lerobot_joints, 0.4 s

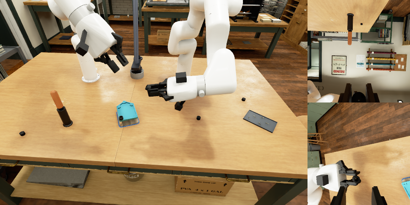R joints 46 10 -21 89 36 55 25, 587 38 1167, 23 60 -77, -13 -76 -63, 38. L joints -20 19 13 109 74 88 55, 576 164 1053, -1 -99 -17, 100 0 -3, 20. Camera 1093 190 1427, -76 -5 -64, -7 100 1
{"right_j1.pos": 46.5, "right_j2.pos": 10.4, "right_j3.pos": -21.0, "right_j4.pos": 89.3, "right_j5.pos": 36.5, "right_j6.pos": 54.6, "right_j7.pos": 24.6, "right_grip.pos": 43, "left_j1.pos": -19.8, "left_j2.pos": 19.2, "left_j3.pos": 13.0, "left_j4.pos": 108.8, "left_j5.pos": 74.2, "left_j6.pos": 87.7, "left_j7.pos": 54.5, "left_grip.pos": 23}

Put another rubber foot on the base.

{"right_j1.pos": 46.5, "right_j2.pos": 10.4, "right_j3.pos": -21.0, "right_j4.pos": 89.3, "right_j5.pos": 36.5, "right_j6.pos": 54.6, "right_j7.pos": 24.7, "right_grip.pos": 43, "left_j1.pos": -19.3, "left_j2.pos": 21.3, "left_j3.pos": 18.0, "left_j4.pos": 112.0, "left_j5.pos": 89.8, "left_j6.pos": 93.2, "left_j7.pos": 57.9, "left_grip.pos": 0}
